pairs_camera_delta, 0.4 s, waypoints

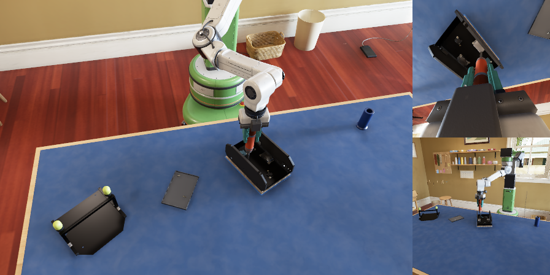R 157 0 1174, 0 68 74, -100 7 -7, 30. Base. Camera 1819, 0 -66 -75

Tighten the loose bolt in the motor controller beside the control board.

position x=+0 y=+2 z=+3 rotation rx=-0.2 ry=-0.1 rz=+0.1 grip=-30 | base forward=+0 left=+0 turn_left=+0.0
